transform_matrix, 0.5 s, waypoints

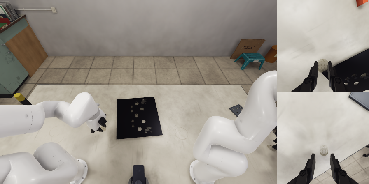R 190 -772 66, 0 0 -100, 75 -67 0, 37. L 279 218 84, 2 -9 -100, 89 -45 6, 24. Camera -82 0 806, 66 0 -75, 0 -100 0
right matrix: 0.665 0.747 0.000 0.190 0.747 -0.665 0.001 -0.772 0.001 -0.001 -1.000 0.066; gripper: 0.037
left matrix: 0.456 0.890 0.018 0.279 0.887 -0.453 -0.087 0.218 -0.070 0.056 -0.996 0.084; gripper: 0.024

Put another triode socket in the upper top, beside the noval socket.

right matrix: 0.665 0.747 0.001 0.189 0.747 -0.665 0.002 -0.771 0.002 -0.001 -1.000 0.066
left matrix: 0.890 0.456 0.018 0.297 0.454 -0.881 -0.128 0.073 -0.042 0.122 -0.992 0.086; gripper: 0.014
